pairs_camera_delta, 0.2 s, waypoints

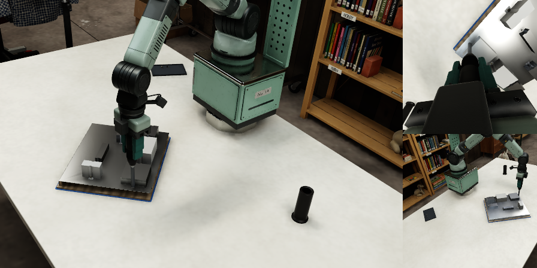R -188 45 1266, -7 82 57, -72 -44 54, 33. Camera 1687, 7 -82 -57

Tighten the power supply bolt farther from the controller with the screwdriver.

position x=+0 y=+4 z=+3 rotation rx=-0.5 ry=+0.1 rz=-0.2 grip=-33
